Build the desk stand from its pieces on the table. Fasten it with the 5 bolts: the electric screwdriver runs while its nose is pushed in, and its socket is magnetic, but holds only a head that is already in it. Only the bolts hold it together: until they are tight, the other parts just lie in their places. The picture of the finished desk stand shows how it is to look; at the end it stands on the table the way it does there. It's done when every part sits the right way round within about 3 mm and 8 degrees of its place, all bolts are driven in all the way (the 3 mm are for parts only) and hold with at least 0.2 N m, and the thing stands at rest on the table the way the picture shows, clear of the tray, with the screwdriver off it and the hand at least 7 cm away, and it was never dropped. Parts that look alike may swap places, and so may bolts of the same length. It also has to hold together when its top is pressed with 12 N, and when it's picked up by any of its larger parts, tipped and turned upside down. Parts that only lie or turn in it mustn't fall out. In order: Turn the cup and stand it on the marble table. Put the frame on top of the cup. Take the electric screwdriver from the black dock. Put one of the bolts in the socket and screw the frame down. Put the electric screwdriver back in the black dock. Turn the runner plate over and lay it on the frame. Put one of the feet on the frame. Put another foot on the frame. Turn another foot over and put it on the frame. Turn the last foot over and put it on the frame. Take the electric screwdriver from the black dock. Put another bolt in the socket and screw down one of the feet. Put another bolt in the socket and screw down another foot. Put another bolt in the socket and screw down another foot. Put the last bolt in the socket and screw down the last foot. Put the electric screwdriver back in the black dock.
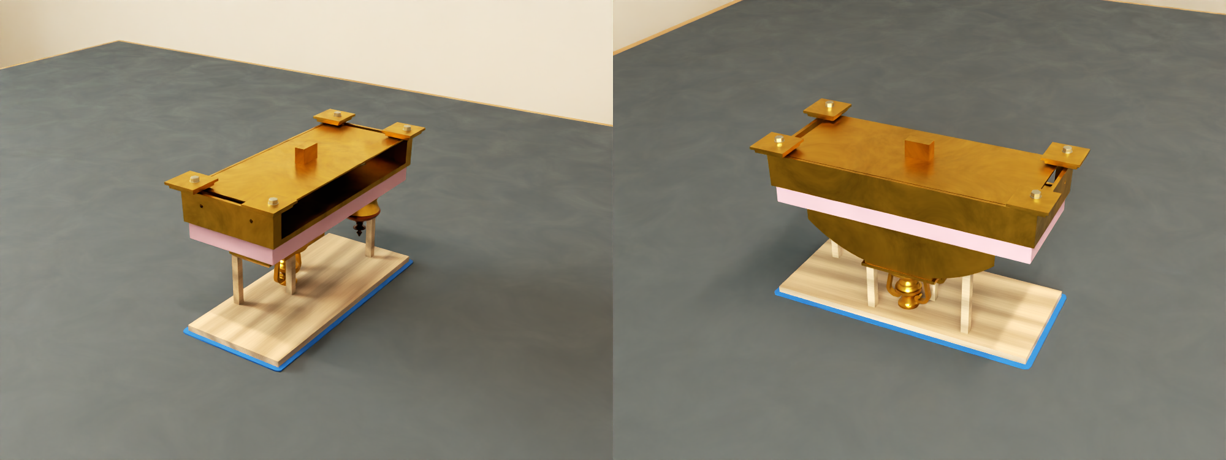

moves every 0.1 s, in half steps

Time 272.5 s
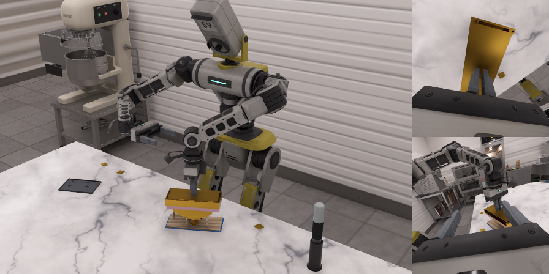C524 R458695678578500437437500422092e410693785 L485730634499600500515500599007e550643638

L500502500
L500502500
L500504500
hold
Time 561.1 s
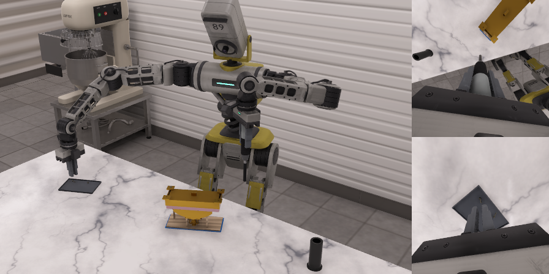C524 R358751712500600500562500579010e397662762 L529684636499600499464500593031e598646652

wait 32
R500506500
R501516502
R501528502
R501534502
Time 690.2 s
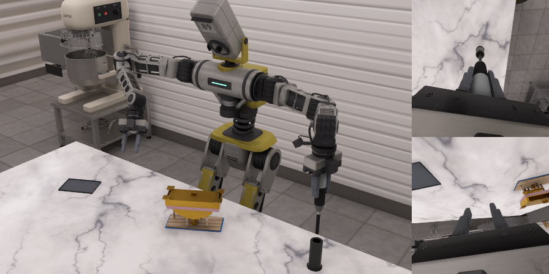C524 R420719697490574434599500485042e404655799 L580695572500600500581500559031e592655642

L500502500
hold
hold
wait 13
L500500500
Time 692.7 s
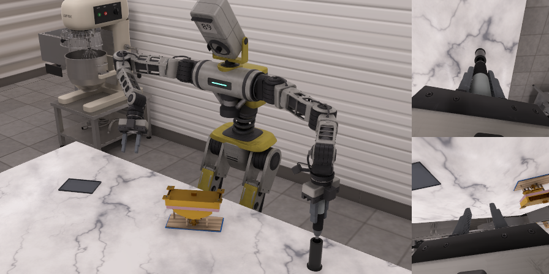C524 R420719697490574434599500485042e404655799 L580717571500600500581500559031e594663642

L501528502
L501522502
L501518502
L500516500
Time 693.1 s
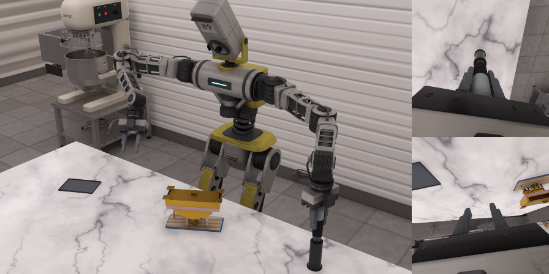C524 R420719697490574434599500485042e404655799 L580723572500600500581500559031e594665642

L500512500
L500508500
L501504502
hold
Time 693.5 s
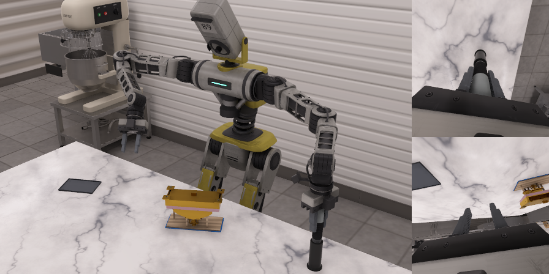C524 R420719697490574434599500485042e404655799 L580724572500600500581500559031e594666642

hold
hold
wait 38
L501502502502500499527
hold
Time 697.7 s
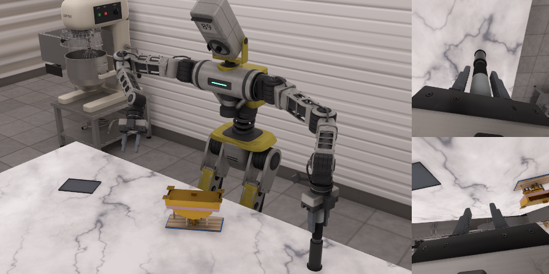C524 R420719697490574434599500485042e404655799 L580724572500600500581500559057e594666643

hold
hold
L500496500
L501486502
L501466502
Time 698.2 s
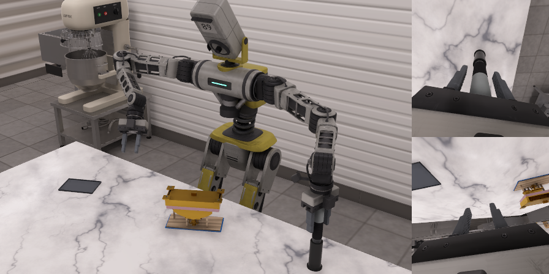C524 R420719697490574434599500485042e404655799 L580723572501600500581499558058e594665643

L500446500
L499434498e499472498
L498426501
L498428501
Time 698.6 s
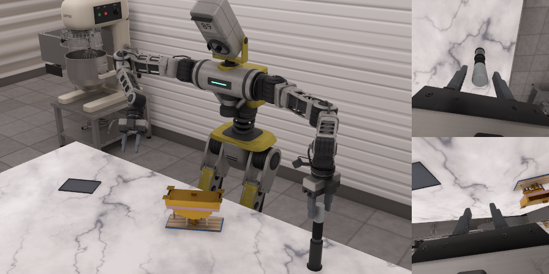C524 R420719697490574434599500485042e404654799 L580709572501600500581500559058e594660643

L500438500
L500452500
R500500500 L499466498
L499480498
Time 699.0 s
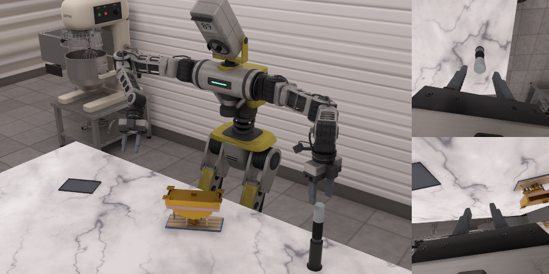C524 R420719697490574434599500485042e404654799 L580698572501600500581500559058e593656642

L497490499
L500494500
L500496500
hold
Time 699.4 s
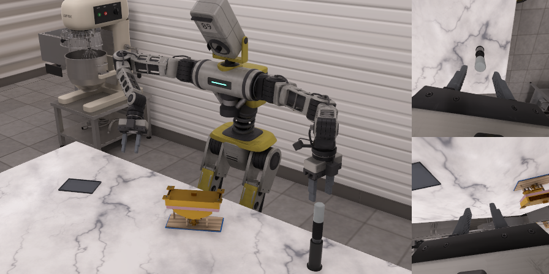C524 R420719697490574434599500485042e404654799 L580697572501600500581499559058e592656642

hold
hold
hold
hold
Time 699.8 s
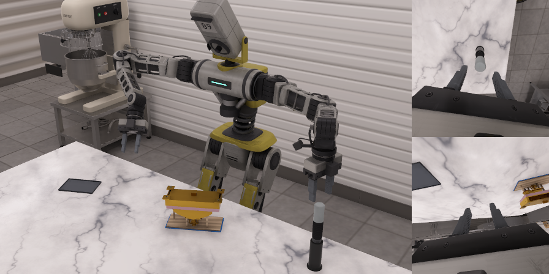C524 R420719697490574434599500485042e404654799 L580697572501600500581499559058e592656642

hold
hold
hold
hold
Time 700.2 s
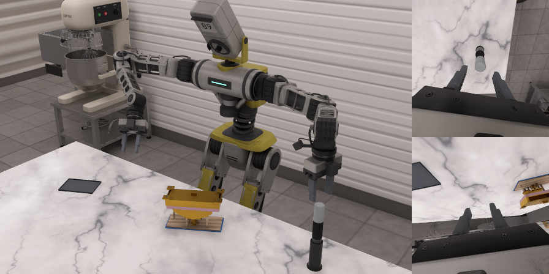C524 R420719697490574434599500485042e404654799 L580697572501600500581499559058e592656642

done
